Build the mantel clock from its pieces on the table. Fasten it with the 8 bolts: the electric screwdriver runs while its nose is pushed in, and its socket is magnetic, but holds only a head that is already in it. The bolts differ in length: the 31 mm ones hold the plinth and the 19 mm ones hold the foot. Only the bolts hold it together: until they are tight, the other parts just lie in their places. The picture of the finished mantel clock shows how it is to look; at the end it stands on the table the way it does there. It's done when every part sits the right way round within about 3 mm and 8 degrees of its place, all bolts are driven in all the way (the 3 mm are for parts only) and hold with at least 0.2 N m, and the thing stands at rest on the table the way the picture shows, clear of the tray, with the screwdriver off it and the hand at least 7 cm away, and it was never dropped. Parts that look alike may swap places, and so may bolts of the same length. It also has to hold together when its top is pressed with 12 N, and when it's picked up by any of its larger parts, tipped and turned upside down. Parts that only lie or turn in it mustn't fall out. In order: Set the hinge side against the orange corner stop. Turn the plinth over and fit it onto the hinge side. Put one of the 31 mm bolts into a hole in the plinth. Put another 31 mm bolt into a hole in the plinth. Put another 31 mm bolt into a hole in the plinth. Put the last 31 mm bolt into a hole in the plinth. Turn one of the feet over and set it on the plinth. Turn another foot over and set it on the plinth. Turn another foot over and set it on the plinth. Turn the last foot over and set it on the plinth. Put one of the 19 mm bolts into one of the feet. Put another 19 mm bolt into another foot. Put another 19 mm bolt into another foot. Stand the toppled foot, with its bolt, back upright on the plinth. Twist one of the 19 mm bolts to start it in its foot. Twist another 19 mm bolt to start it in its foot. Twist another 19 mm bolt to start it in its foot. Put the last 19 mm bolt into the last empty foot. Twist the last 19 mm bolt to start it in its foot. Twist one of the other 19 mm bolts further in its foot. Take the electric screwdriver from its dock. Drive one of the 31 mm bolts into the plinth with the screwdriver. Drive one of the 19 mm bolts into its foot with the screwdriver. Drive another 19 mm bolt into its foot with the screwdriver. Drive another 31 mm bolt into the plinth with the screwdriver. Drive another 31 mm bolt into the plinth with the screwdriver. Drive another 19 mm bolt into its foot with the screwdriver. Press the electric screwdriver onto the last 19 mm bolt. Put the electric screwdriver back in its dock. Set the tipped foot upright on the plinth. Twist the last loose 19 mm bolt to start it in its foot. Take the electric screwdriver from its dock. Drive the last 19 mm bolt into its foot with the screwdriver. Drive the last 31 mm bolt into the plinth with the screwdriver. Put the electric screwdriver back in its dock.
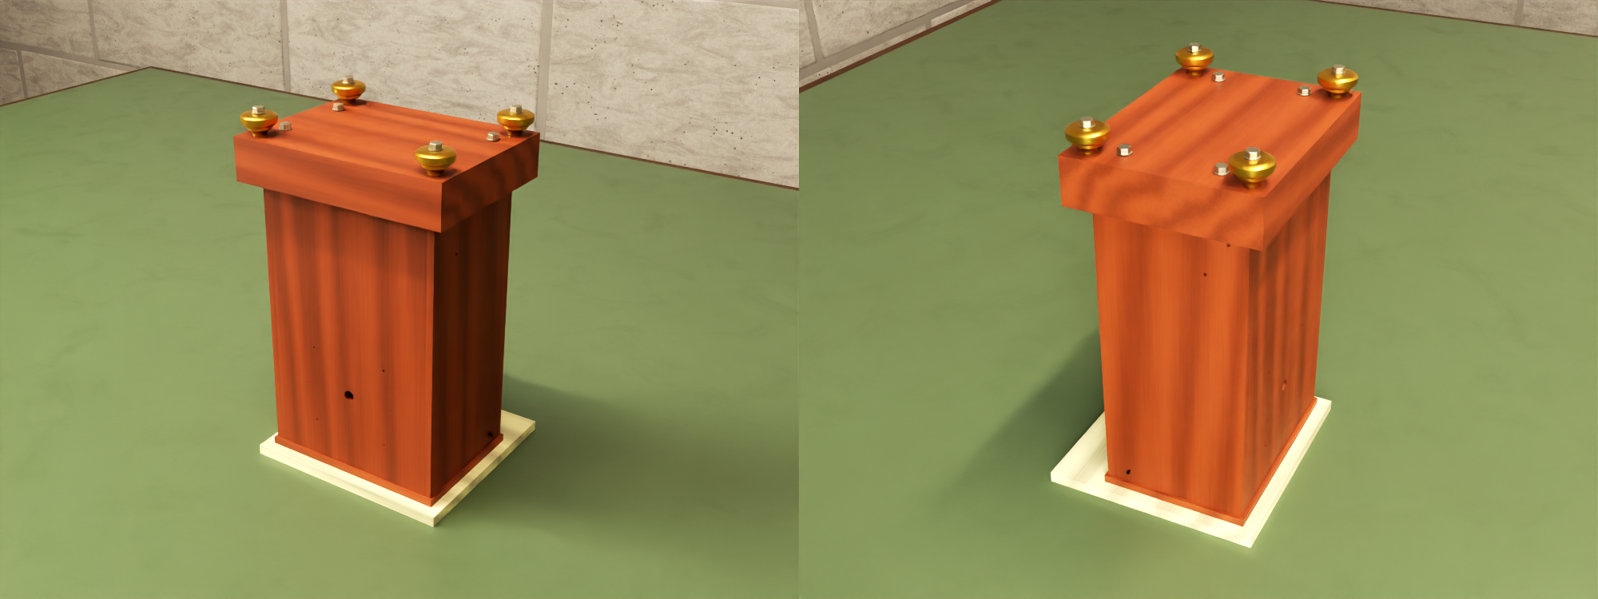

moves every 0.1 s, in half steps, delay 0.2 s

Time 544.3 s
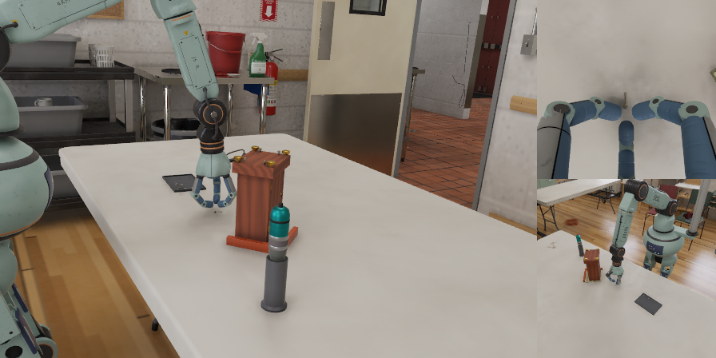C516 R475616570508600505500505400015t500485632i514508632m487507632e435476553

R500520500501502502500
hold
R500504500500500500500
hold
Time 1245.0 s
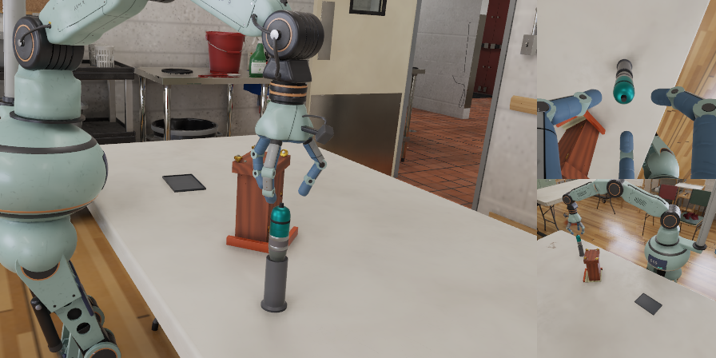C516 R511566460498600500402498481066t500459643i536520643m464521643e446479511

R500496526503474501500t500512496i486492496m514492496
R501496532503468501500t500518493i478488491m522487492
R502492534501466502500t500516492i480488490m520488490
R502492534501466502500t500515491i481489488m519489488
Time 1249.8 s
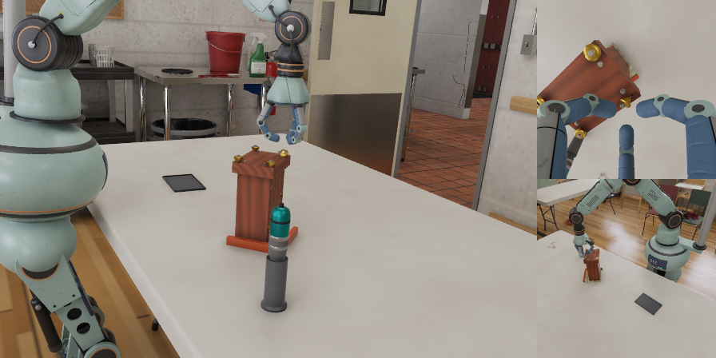C516 R516565542500600500600500505026t500479632i518510633m482511632e444454554

hold
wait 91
Rt500501500i498499500m502499500
R501502502500494500500t500504500i496498500m504498500
R501504502501484502500t500506500i495497500
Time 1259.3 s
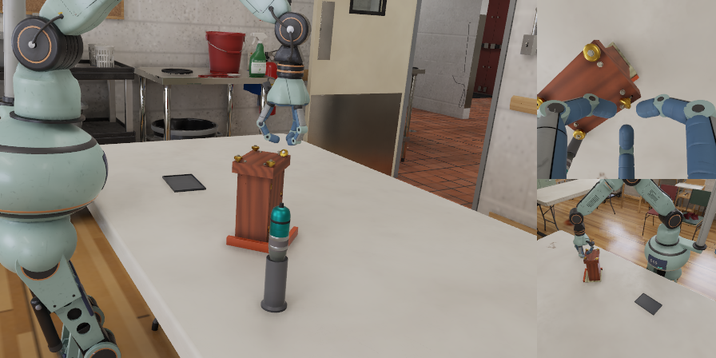C516 R516565542500600500600500505026t500479633i518510633m482510632e444454554

R501506502501478502500t500504500i495497500m504498500
R501508502500476500500t500504500i495497499m504497500
R501506502500484500500t500504500m504497500
R498502501500494500500t500504500m504498500
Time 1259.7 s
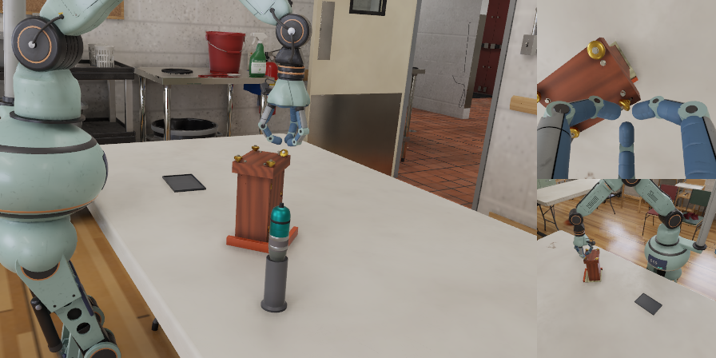C516 R516566543499600500598501520015t500484633i513507633m487508632e445455554

Rt500501499i497498498m503498498
Rt500505497i492495495m507496495
Rt500507495i489494493m510494493
Rt500506496i492496495m507496495
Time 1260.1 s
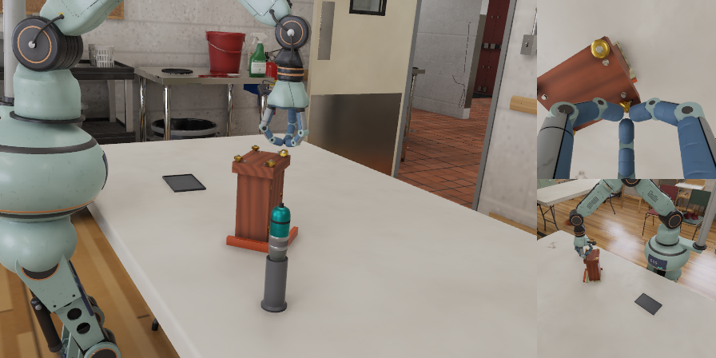C516 R516566543499600500597501522005t500488632i508505631m491505631e445455554

Rt500498502i503503503m497502503
Rt500497503
Ri504503503
hold
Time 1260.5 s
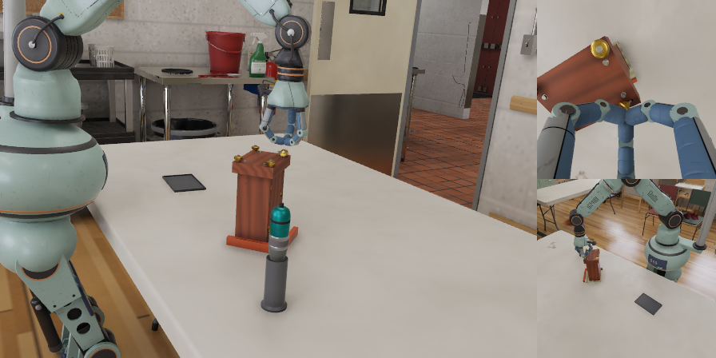C516 R516566543499600500598501522003t500490631i508504631m491504631e445455554

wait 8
R501502497
R501508497
R501510497
R500510500
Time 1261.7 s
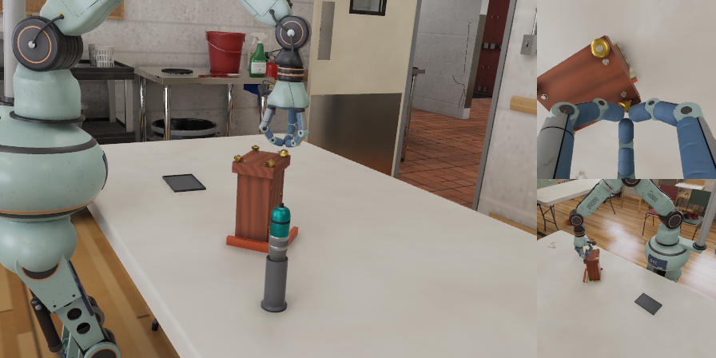C516 R516567542499600500598501522007t500488633i510506632m490505632e445456554

R500508500
R501506502
R502504504
R501504506
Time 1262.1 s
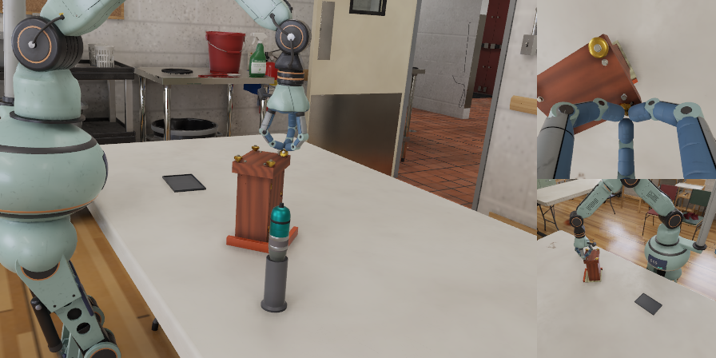C516 R516569542499600500598501522007t500488633i510506632m490505632e446456554

R501502506
R502502504
R502502504
R502502504
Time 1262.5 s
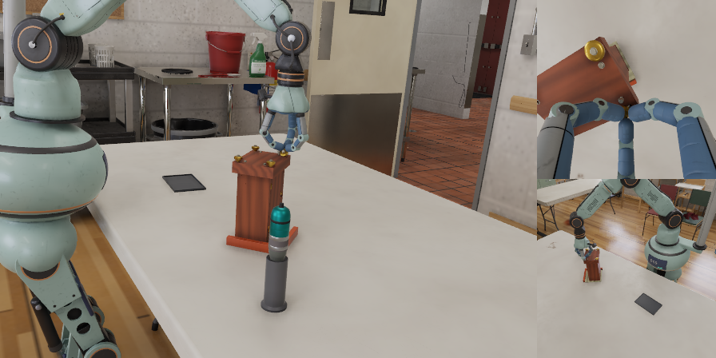C516 R516569543499600500598501522007t500489632i510506632m490505632e446457554

R502502504
R502502504
R502502504
R502502506
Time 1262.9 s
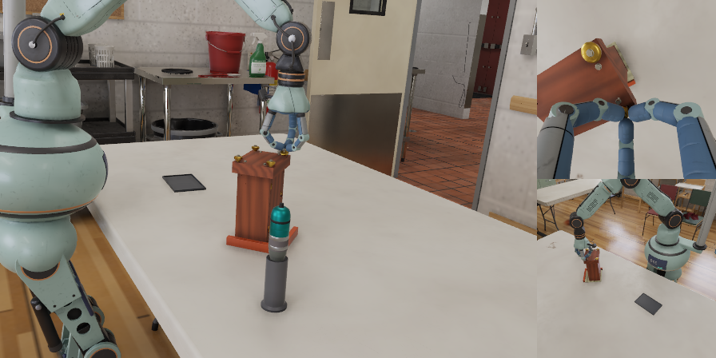C516 R517569544499600500598501522007t500489632i510506632m490505632e447457555

hold
R500502504
R500500504
R502500504
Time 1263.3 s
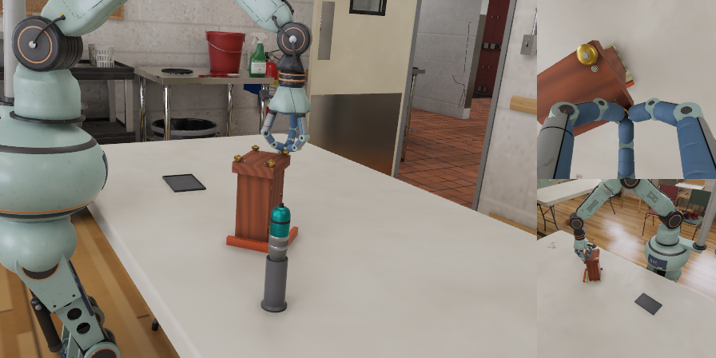C516 R517570545499600500598501522007t500489632i510506632m490506632e447457555

R502500504
R502500504
hold
hold
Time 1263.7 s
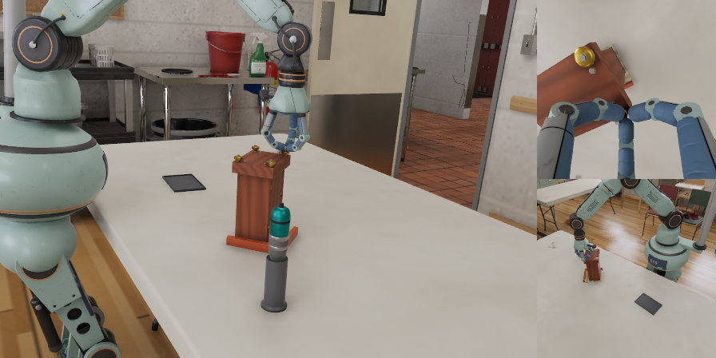C516 R517570546499600500598501522007t500488633i510506632m490506632e447457555

hold
Rt500499500i501501500m499501500
Rt500496500i504502500m497502500
Rt500499500i501501500m499501500
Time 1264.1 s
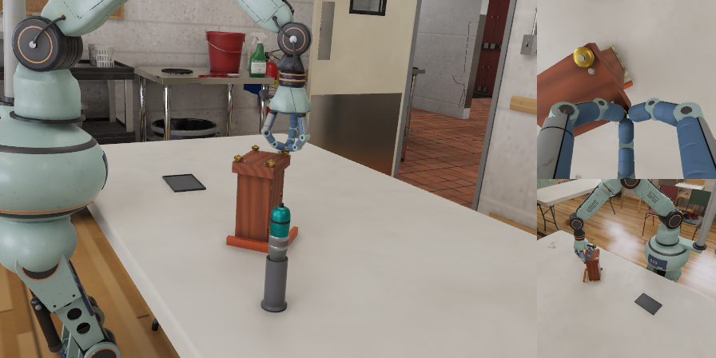C516 R517570546499600500598501522007t500488633i510506632m490506633e447457555

R500498500t500494500i506503500m495503500
Rt500498500i502501500m498501500
R499496498t500493500i506503500m494504500
R498494496
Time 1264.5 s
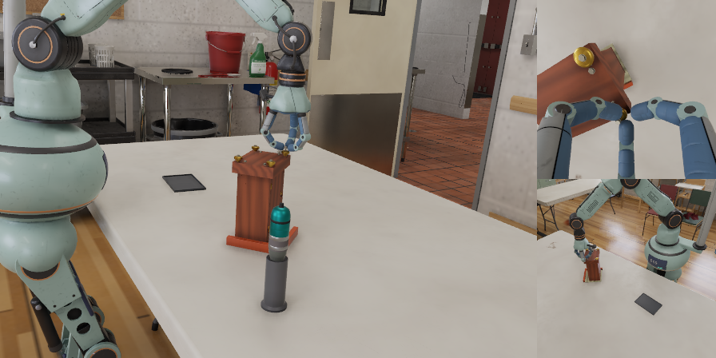C516 R517570546499600500598501522017t500483633i514508632m486508632e447457555

R498492494
R498488494m498501500
R499486492
R499486492
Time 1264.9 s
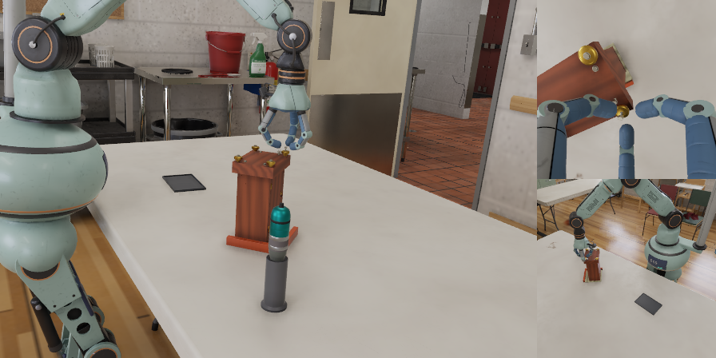C516 R517568545499600500598500522026t500479633i518510632m482511633e446456555

R498490494
hold
R500498500
hold
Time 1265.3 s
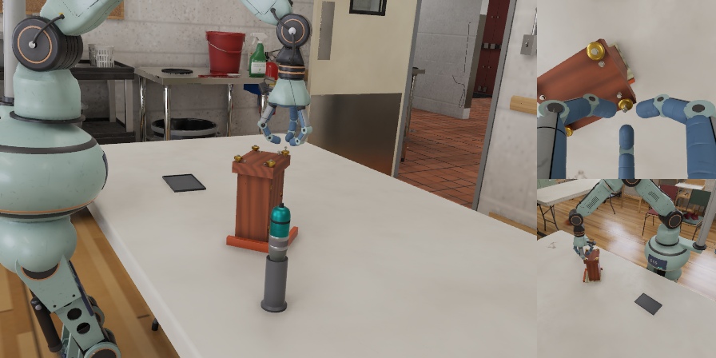C516 R517565544499600500598501522026t500479633i518510632m482511633e445455555

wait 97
R500498500500498500500
R500486500500494500500
R500478500502488499500
R500486500502478499500
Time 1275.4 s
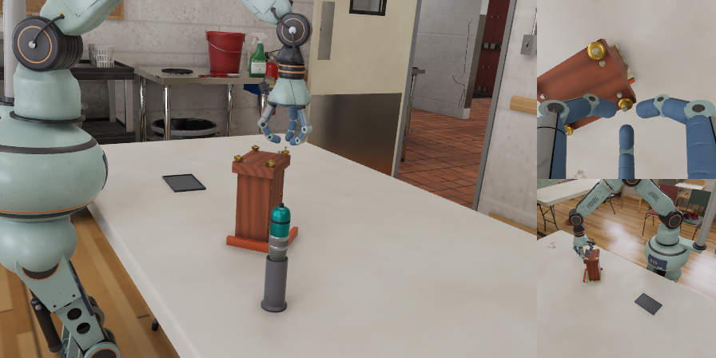C516 R517564544499600500597501524026t500479633i518510632m482511633e444454555

R500496500500470500500
R503498501500466500500
R503496501500464500500
R501496502500464500500
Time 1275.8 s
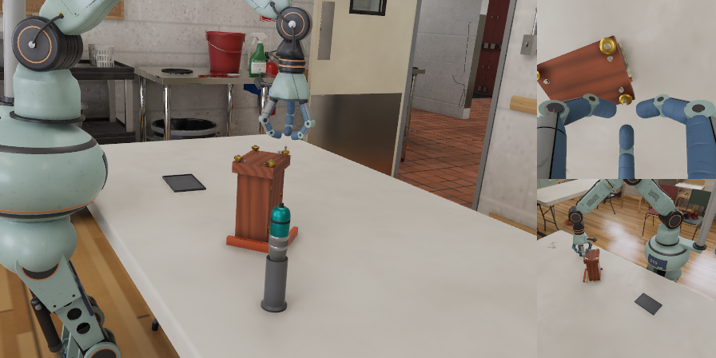C516 R517562544500600501590500544026t500479633i518510632m482511633e444454555

R503496501500464500500t500501500i499500500m501500500
R503498501500466500500t500505498i494497497m506496497
R503498501500464500500t500510494i488493492m513493492
R501498502500464500500t500514491i482490486m518490486
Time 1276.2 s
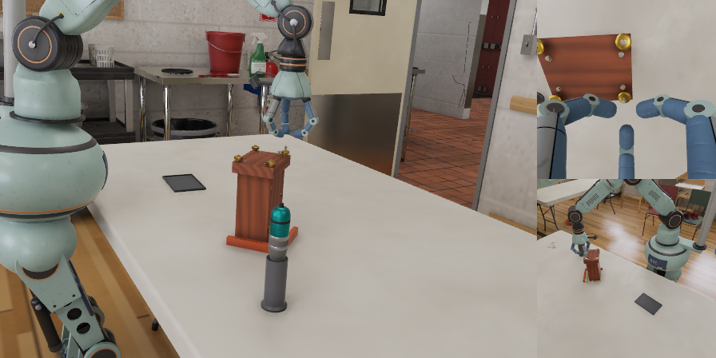C516 R517561544500600501575500567024t500480632i517510632m483510632e444454555

R501498502500464500500t500511494i487492491m513492491
R503498501500464500500t500495505i507504507m493504507
R503498501500464500500t500493506
R503498501500466500500t500493506
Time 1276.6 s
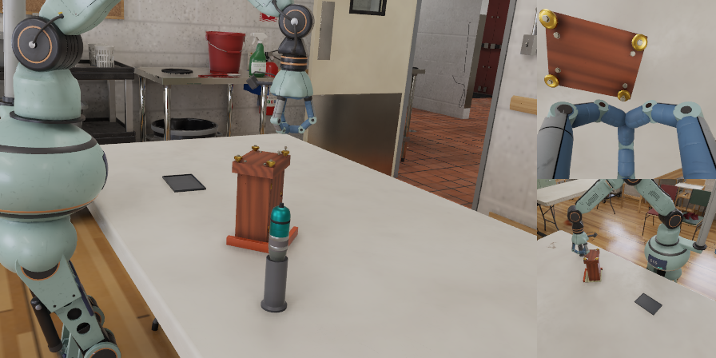C516 R518561545499600501553500585001t500490627i507503626m493503626e444454555

R501498502500468500500t500497502
R501498502500472500500
R500500500500476500500
R500506500500482500500
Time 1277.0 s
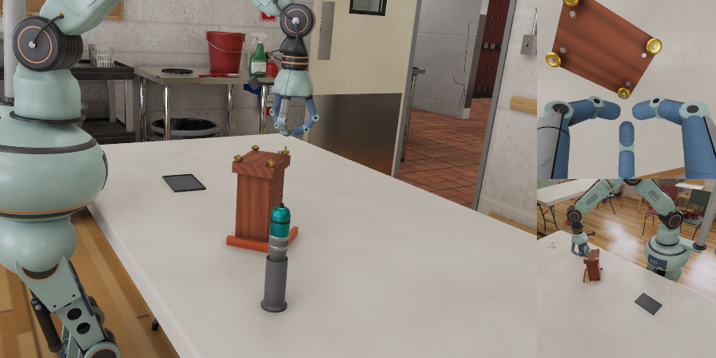C516 R518560545499600501531499595017t500483633i515508632m486508633e444454555

R501512502500490500500
R501508502500496500500
R500502500
hold
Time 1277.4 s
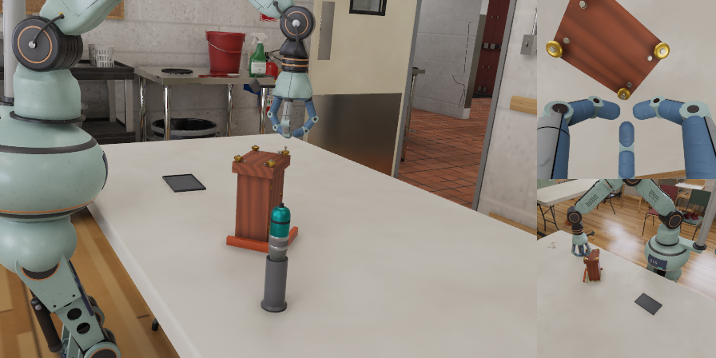C516 R518562545499600501522499598018t500483632i515508633m486509633e445455555

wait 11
R500504500
R497514497
R493524494
R492528492
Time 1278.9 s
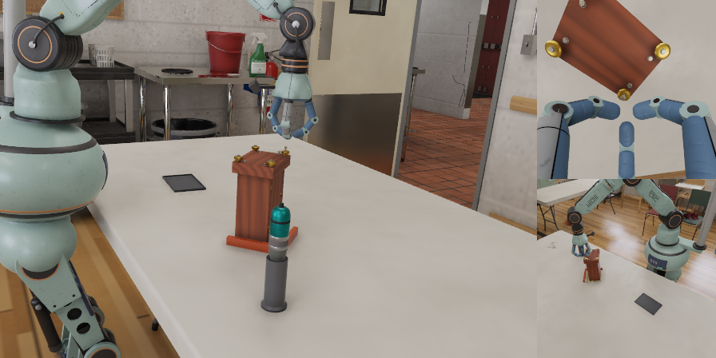C516 R518563545499600501522499598018t500483632i515508633m486509633e445455555

R496528495
R499522498
R498516501
R498508501
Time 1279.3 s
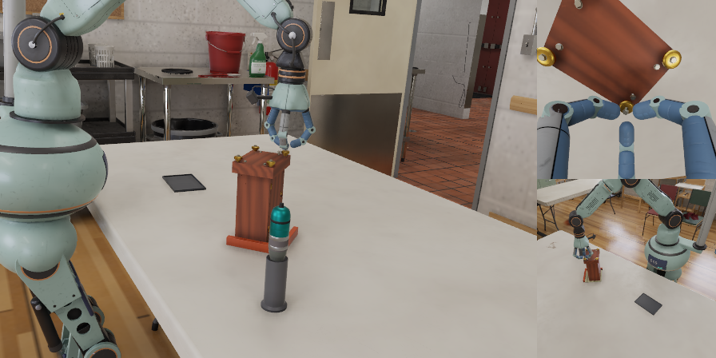C516 R517569544499600501522499598018t500483632i515508633m486509633e446457554

R500502500t500505500i496498500m504497500
hold
Rt500505500i496498500m505497500
Rt500504500i496497500m505497500
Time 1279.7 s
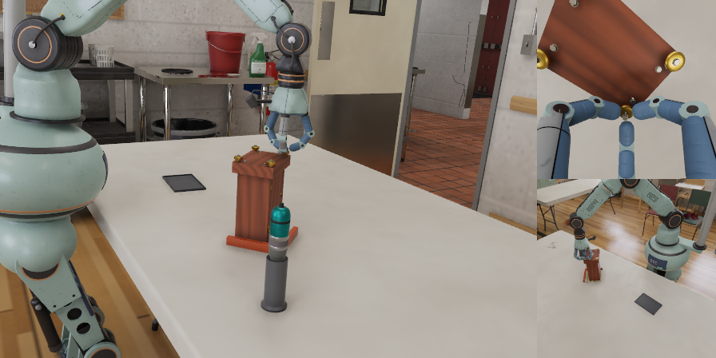C516 R517570544499600501522499598012t500487633i512507633m488507633e447457554

Rt500504500i496497500m505498500
Rt500504500i496497500m505497500
Rt500500499i498499498m502499498
Rt500502498i496498496m504498496
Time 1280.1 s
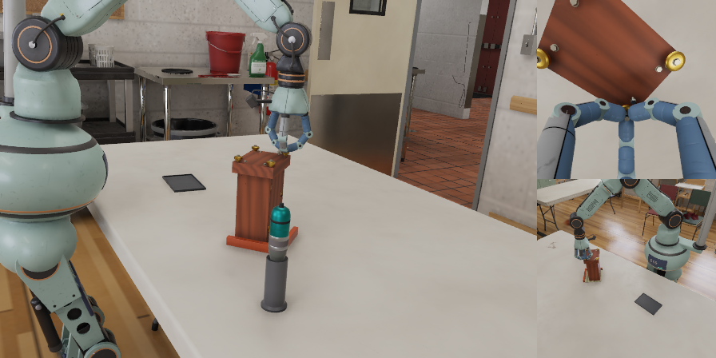C516 R517570544499600501522499598004t500490633i510505634m492505634e447457554

hold
Rt500503498
hold
hold
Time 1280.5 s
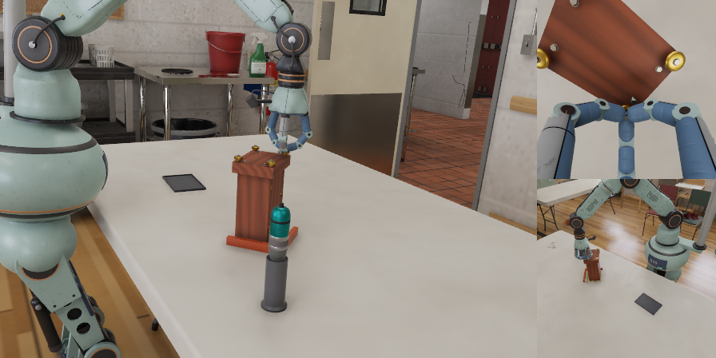C516 R517570544499600501522499598003t500490633i509505632m493504632e447457554

hold
hold
hold
hold
hold
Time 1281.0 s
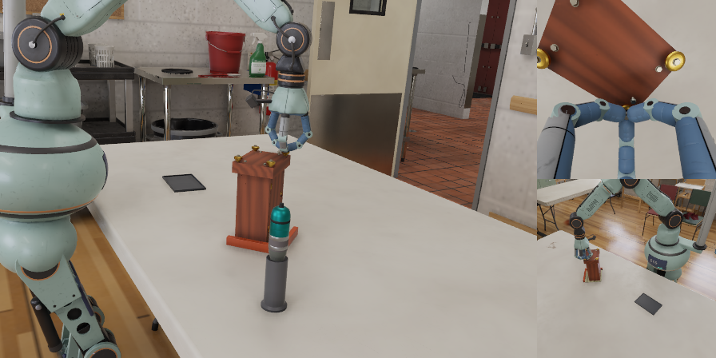C516 R517570544499600501522499598003t500490632i509505632m493504632e447457554

R500498500
hold
R500496500
R500496500
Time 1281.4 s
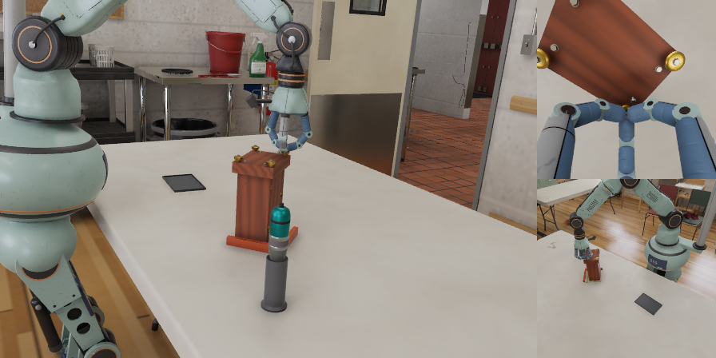C516 R517570544499600501522499598003t500490632i509505632m493504632e447457554

R500494500
hold
R500498500
hold
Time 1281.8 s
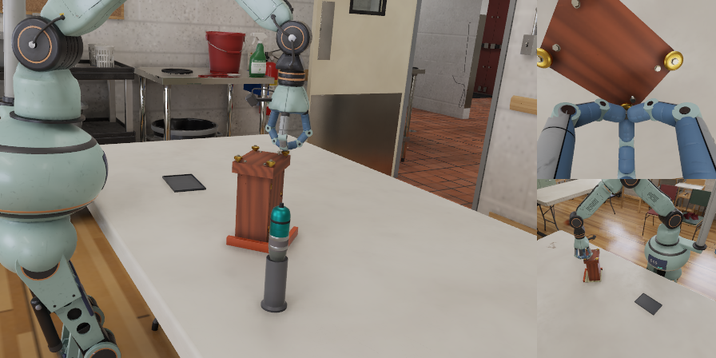C516 R517569544499600501522499598003t500490632i509505632m493504632e446456554

hold
R501500502
R502500504
hold
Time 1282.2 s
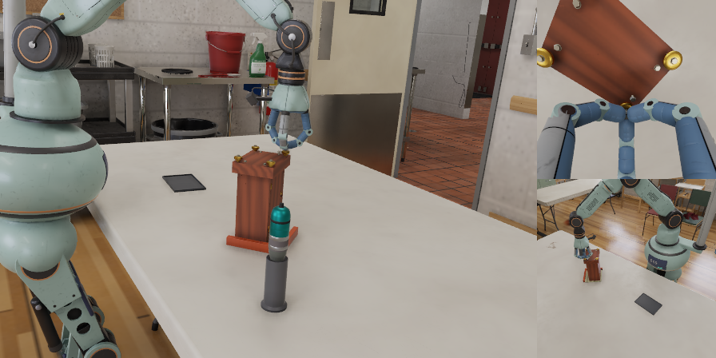C516 R517568544499600501522499598003t500490632i509505632m493504632e446456554

R501500502
R501500502
hold
hold
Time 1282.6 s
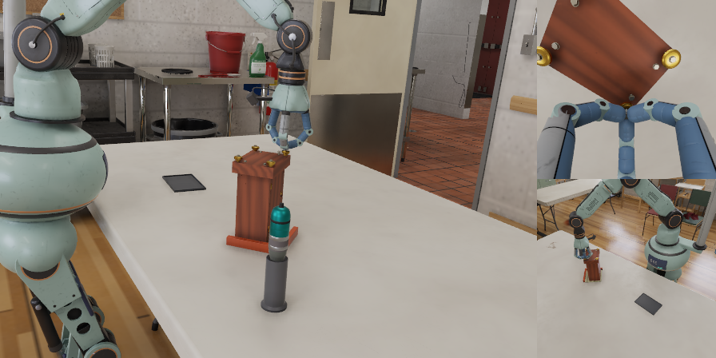C516 R517568545499600501522499598003t500490632i509505632m493504632e446457555

hold
hold
R500502500
R500504500
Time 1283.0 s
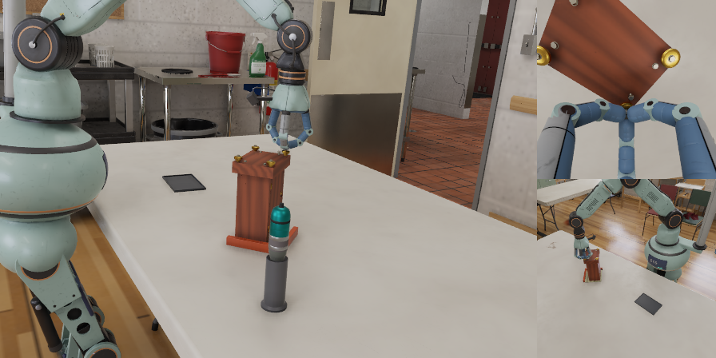C516 R517568545499600501522499598003t500490632i509505632m493504632e446457555

R500506500
hold
R500502500
R500502500
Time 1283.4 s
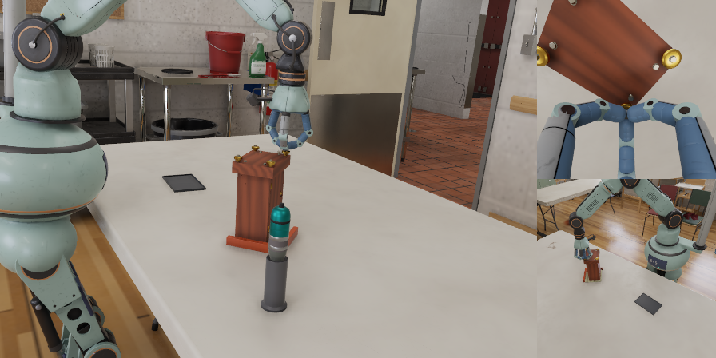C516 R517569545499600501522499598003t500490632i509505632m493504632e447457555

hold
Rt500501499i498499499m502499499
Rt500501500i499500500m501500500
Rt500498500i501501500m499501500
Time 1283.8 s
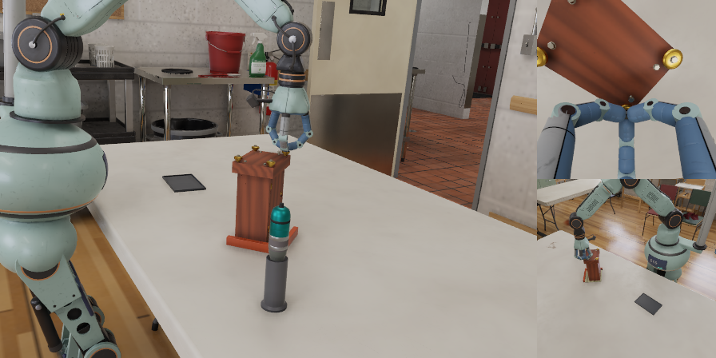C516 R517570545499600501522499598003t500490632i509505632m493504632e447457555

Rt500496500i503502500m497502500
Rt500493500i506503500m493504500
Ri506503500m493504500
Rt500497500i503502500
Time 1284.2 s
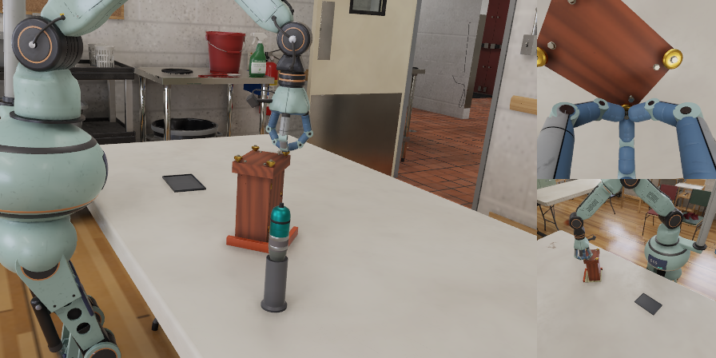C516 R517570545499600501522499598008t500487632i510506632m491505632e447457555

hold
hold
R500496500
R500490500
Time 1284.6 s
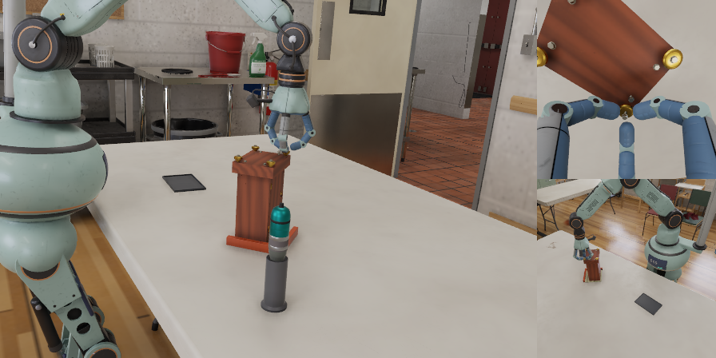C516 R517570545499600501522499598018t500483633i515509632m485509632e447457555

R500484500
R500480500
R500476500
R500476500
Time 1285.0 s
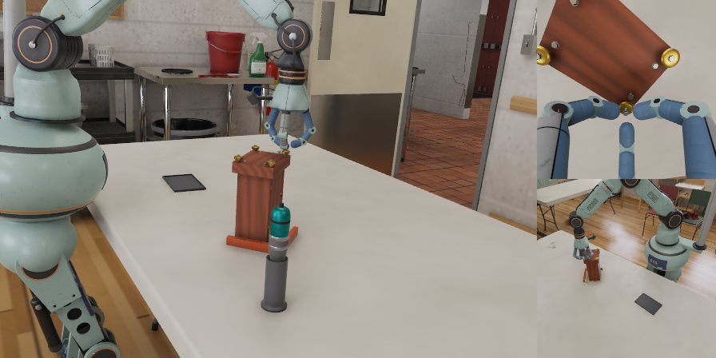C516 R517567545499600501522499598018t500483632i515509632m485509632e446456555

R500476500
R500478500
hold
hold
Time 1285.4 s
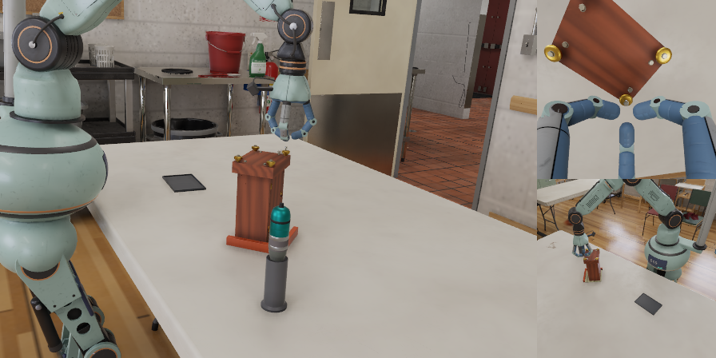C516 R517562545499600501522499598018t500483632i515509632m485509632e444454555

hold
R500500500
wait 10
R500502500
R500512500
R500526500
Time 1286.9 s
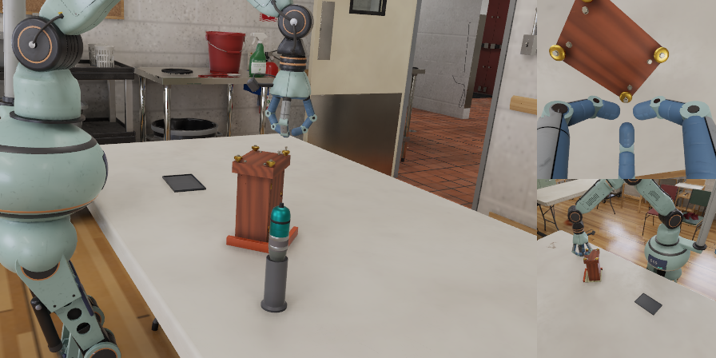C516 R517561545499600501522499598018t500483632i515509632m485509632e444454555

R500532500
R499530498
R499524498
R500518500
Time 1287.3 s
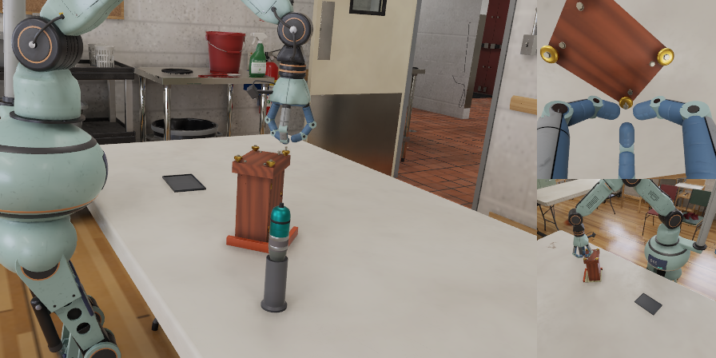C516 R517566545499600501522499598018t500483632i515509632m485509632e446456555

R503510503
R505502507
R503500507
R502500506
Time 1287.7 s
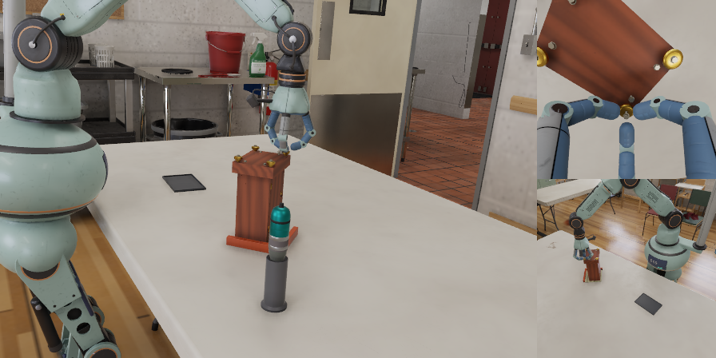C516 R517570545499600501522499598018t500483632i515509632m485509632e447457555

R502500504
hold
R499500503
hold
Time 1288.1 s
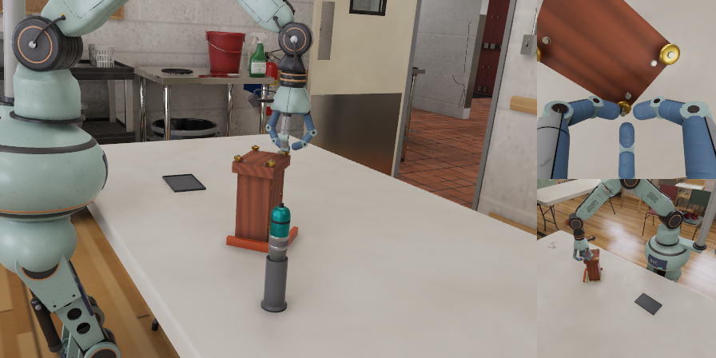C516 R518570546499600501522499598018t500483632i515509632m485509632e447458555

hold
hold
hold
R501500497
